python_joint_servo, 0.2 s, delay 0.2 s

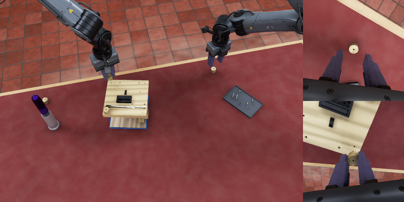R joints 75 25 -116 108 -63 -23 -64, 334 -102 177, 0 1 -100, 82 -58 0, 22. L joints 12 58 -115 118 20 -59 142, -8 232 70, 0 0 -100, -82 57 0, 42. Torso joints 604. Base. Camera 874 406 1078, -47 -28 -84, -46 89 -4
right.servo_j([1.301, 0.428, -2.020, 1.879, -1.092, -0.397, -1.120])
right.gripper.move(0.022)
left.servo_j([0.206, 1.004, -2.014, 2.066, 0.341, -1.036, 2.471])
left.gripper.move(0.042)
torso.move(0.604)
base.move(0.000, 0.000, 0.000)

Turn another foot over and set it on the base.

right.servo_j([1.278, 0.426, -2.032, 1.854, -1.067, -0.411, -1.144])
right.gripper.move(0.000)
